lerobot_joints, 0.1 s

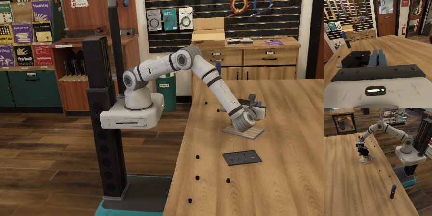R joints 33 63 74 80 99 44, 685 -146 169, 34 94 -1, 94 -34 -3, 6. Torso joints 455. Base. Camera 529 -1617 758, -19 91 -38, 98 18 -7
{"j1.pos": 32.9, "j2.pos": 62.8, "j3.pos": 74.0, "j4.pos": 80.3, "j5.pos": 98.6, "j6.pos": 44.0, "grip.pos": 5, "t1.pos": 455.1, "forward.pos": 0.0, "left.pos": 0.0, "turn_left.pos": 0.0}

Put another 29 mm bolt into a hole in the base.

{"j1.pos": 32.9, "j2.pos": 63.1, "j3.pos": 73.8, "j4.pos": 80.2, "j5.pos": 98.5, "j6.pos": 44.0, "grip.pos": 0, "t1.pos": 454.9, "forward.pos": 0.0, "left.pos": 0.0, "turn_left.pos": 0.0}
